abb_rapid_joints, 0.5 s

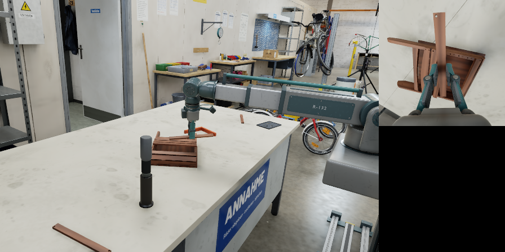R joints -16 92 107 107 -11 -90 -29, 719 142 109, 8 -16 -98, -69 70 -17, 18. Torso joints 580. Base. Camera 78 1148 540, 52 -80 -31, -83 -56 4
MoveAbsJ [-15.5,91.9,107.2,107.3,-10.6,-89.8,-28.7], vmax, fine, tool0;
g_MoveTo 17.7;
Set_torso [580.0];
Set_base [0.0,0.0,0.0];

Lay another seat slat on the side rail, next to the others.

MoveAbsJ [-19.3,89.2,138.2,138.2,-13.0,-86.3,-12.3], vmax, fine, tool0;
g_MoveTo 14.3;
